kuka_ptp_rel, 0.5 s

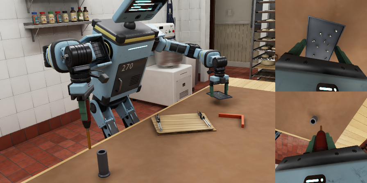R joints 136 72 -108 61 94 -96 -47, 474 -654 1027, 0 0 -100, 57 -82 0, 31. L joints 79 61 -65 96 73 -85 2, 491 389 821, 0 0 -100, 51 86 0, 96. Torso joints 428. Base. Camera 1174 -1157 1352, -64 71 -29, 75 65 -6

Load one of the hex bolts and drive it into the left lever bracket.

R: PTP_REL {A1 -0.07, A2 0.00, A3 -0.03, A4 0.03, A5 0.01, A6 0.05, A7 0.03}
R: GRIP(0.4)
L: PTP_REL {A1 -1.39, A2 -2.08, A3 -2.83, A4 1.70, A5 -2.42, A6 2.53, A7 4.38}
L: GRIP(87.5)
